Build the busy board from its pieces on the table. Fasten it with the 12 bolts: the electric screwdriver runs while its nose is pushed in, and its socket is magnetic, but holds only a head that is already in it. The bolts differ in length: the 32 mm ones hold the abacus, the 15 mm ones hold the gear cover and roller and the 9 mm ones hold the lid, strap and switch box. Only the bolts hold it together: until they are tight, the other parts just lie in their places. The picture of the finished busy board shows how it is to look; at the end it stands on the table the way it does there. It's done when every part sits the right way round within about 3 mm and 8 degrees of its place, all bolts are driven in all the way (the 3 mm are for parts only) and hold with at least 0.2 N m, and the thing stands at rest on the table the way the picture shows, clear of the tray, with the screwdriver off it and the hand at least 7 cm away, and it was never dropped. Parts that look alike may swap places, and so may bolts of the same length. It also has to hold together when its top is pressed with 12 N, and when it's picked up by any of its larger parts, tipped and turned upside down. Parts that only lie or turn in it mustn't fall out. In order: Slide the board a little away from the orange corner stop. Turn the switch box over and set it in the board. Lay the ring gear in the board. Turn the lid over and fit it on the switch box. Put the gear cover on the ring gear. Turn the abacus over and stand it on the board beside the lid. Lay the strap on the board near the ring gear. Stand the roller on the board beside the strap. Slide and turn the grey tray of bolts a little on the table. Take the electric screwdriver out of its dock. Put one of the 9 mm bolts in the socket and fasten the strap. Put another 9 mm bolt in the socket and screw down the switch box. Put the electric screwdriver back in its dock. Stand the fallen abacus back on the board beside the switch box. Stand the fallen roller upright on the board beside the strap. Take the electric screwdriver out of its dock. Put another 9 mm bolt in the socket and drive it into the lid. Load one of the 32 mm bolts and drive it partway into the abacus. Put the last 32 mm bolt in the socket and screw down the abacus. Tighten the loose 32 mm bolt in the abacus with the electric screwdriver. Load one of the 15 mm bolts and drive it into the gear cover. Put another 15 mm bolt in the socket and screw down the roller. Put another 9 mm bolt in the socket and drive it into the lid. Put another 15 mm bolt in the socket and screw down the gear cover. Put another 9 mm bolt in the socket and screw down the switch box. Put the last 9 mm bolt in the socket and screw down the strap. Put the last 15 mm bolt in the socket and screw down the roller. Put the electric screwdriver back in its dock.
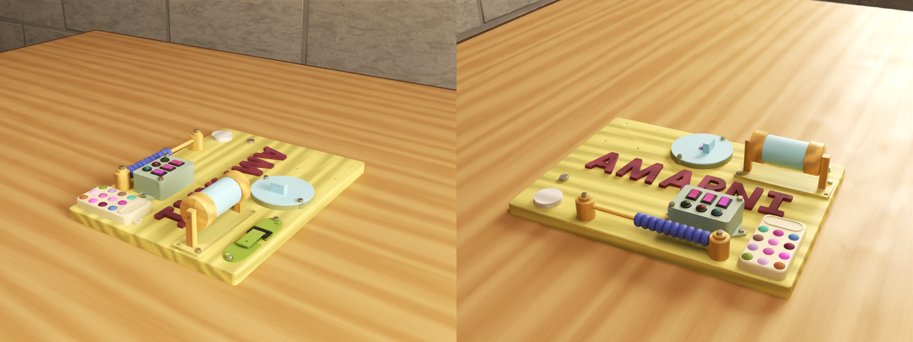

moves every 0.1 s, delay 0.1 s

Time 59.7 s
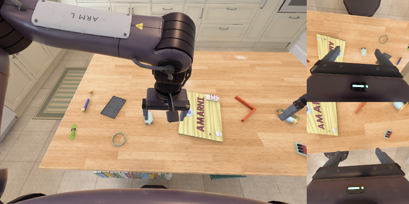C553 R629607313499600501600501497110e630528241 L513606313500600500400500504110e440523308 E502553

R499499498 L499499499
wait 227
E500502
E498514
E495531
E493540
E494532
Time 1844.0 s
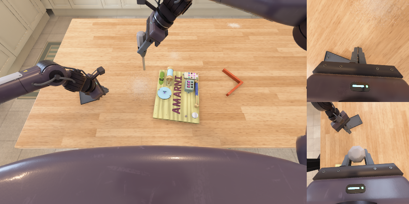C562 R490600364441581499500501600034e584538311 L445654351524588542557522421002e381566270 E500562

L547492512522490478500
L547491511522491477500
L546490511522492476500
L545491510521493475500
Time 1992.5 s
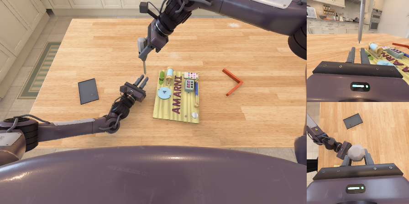C562 R491606364439579499500501600034e586542310 L493644365550500587587501450016e406601276 E500562

R532499499
R536501500
R534504499
R526511499
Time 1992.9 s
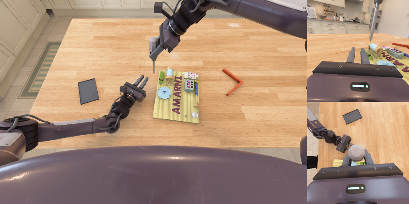C562 R503607364439579500500500600034e594543307 L493644365550500587587501450016e406601276 E500562

R516517499
R507522499
R502525499
R499524499
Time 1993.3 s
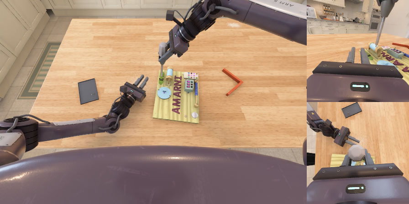C562 R511614364439579499500501600034e599546305 L493644365550500587587501450016e406601276 E500562

R499522499e495508503
R500517498
R500511497
R500505498
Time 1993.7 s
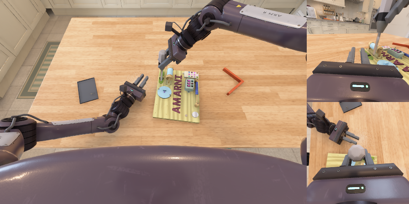C562 R511622364439579499500501600034e598548305 L493642365550500587587501450016e405600276 E500562

R501504498
hold
R500499499
hold
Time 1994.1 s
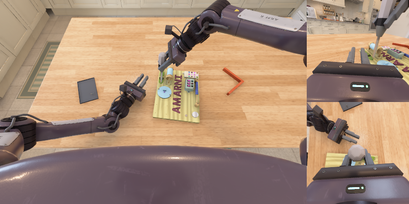C562 R511625364439579499500501600034e598549305 L493642365550500587587501450016e405600276 E500562

hold
hold
hold
hold
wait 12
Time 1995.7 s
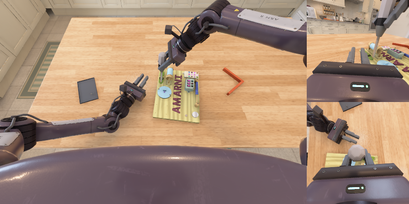C562 R511625364439579499500501600034e598549305 L493642365550500587587501450016e405600276 E500562

hold
hold
hold
hold
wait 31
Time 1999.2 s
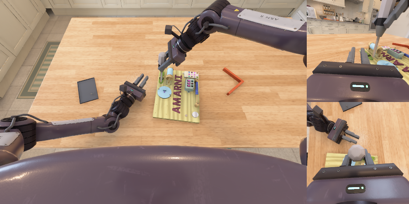C562 R511625364439579499500501600034e598549305 L493642365550500587587501450016e405600276 E500562

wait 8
R500500499
R500501499
R500501499
R500500499
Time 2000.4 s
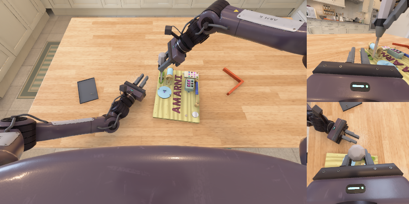C562 R511626364439579499500501600034e597550306 L493642365550500587587501450016e405600276 E500562

R500500498
R500500498
R500500499
R501502499
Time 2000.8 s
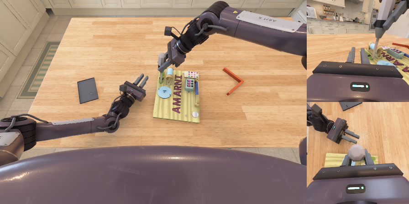C562 R511626364439579499500501600034e597550306 L493642365550500587587501450016e405600276 E500562

hold
R501499498500500501500
hold
hold
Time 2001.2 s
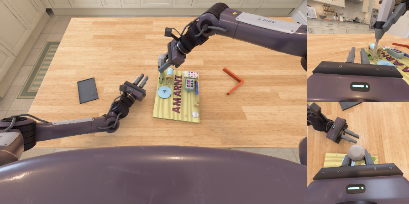C562 R511627364439579500500500600034e598551305 L493642365550500587587501450016e405600276 E500562

hold
hold
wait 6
R500499499499500500500
hold
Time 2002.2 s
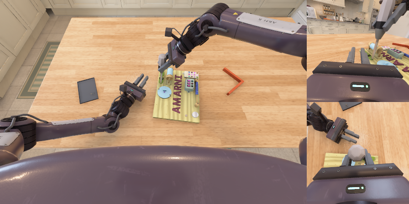C562 R511627364438579500500500600034e598551305 L493642365550500587587501450016e405600276 E500562

hold
R500498498
hold
hold
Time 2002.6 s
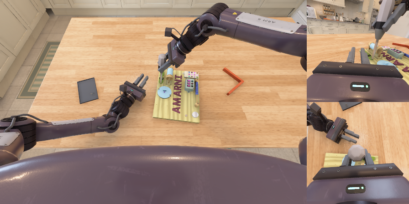C562 R511627364439579499500501600034e597551306 L493642365550500587587501450016e405600276 E500562

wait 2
R501500498 L501499497499500501500
R501504498 L505500492496501503500
R501506498 L511502485491501506497
R502506498 L517504476486501509507
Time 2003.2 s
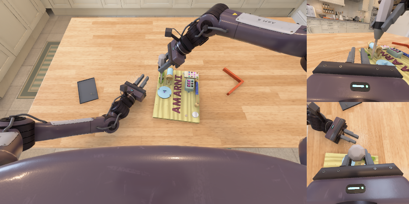C562 R511628364438579499500501600034e597551306 L494642364550503586586501450016e404599276 E500562

R502506498 L522506468482502512505
L525507462478503514500
R501505498 L526507459477504514506
L524507462478504513500
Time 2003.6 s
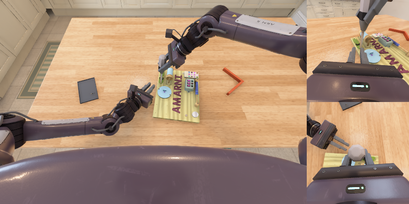C562 R511629365438578500500500600034e598552306 L503645351549534580585502447013e400595277 E500562

L519508468482503512500
R501505498 L512509477487502509500
L506512485492501505500
L503513493496501502500
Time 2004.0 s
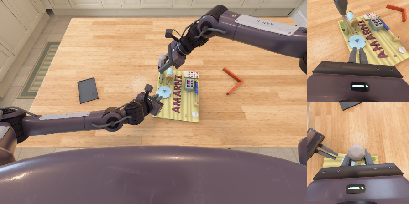C562 R511629365438578499500501600034e597552306 L511649338544562565582502443009e402595280 E500562

L501512498
L500508500
L500504499
L500502499
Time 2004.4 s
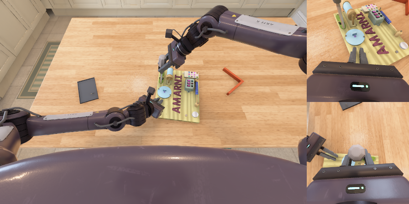C562 R511629365438578499500501600034e597552306 L512654336543565563582502442009e403596280 E500562

hold
R501505498
hold
hold
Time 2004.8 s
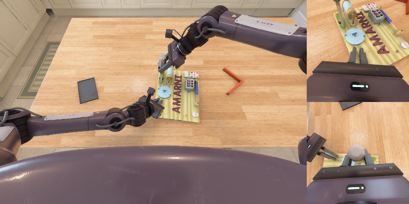C562 R511629365438578499500501600034e597552306 L512655336543565563581501442009e403596280 E500562

hold
R501505498
hold
hold
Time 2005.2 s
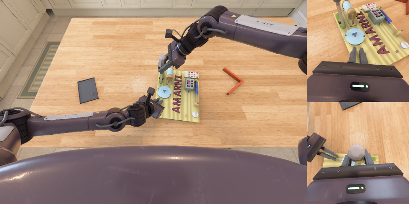C562 R511629365438578499500501600034e597552306 L512655336543565563581501442009e403596280 E500562

R502505498
hold
hold
hold
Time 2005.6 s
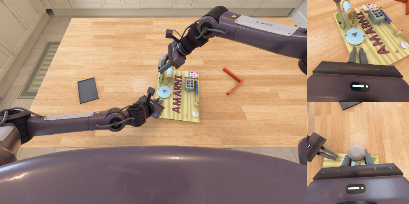C562 R511629365438578499500501600034e597552306 L512655336543565563581501442009e404596280 E500562

hold
R501505498
hold
hold
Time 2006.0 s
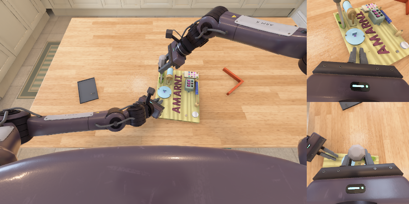C562 R511629365438578499500501600034e597552306 L512655336543565563582501442009e403596280 E500562

hold
hold
hold
R501505497
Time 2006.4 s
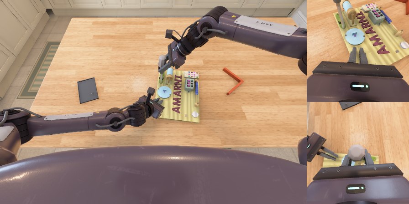C562 R511629365438578499500501600034e597552306 L512655336543565563582501442009e403596280 E500562

hold
hold
hold
hold
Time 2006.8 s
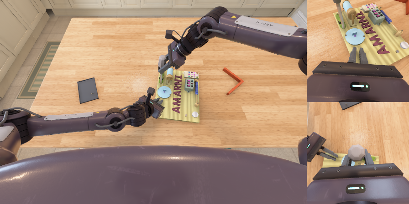C562 R511629365438578500500500600034e597552306 L512655336543565563582501442009e403596280 E500562

hold
hold
hold
R501505498
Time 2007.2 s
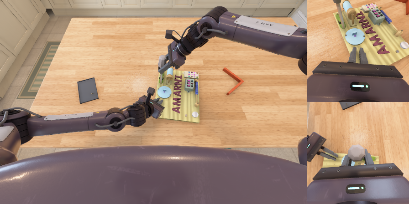C562 R511629365438578499500501600034e597552306 L512655336543565563582501442009e403596280 E500562

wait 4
R501506498
hold
hold
hold
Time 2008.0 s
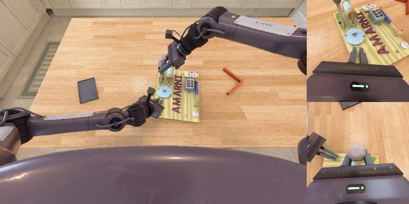C562 R511630365438578499500501600034e597552306 L512655336543565563582501442009e403596280 E500562

hold
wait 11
L500501500
R501505498 L500502500
R500504498 L500504499
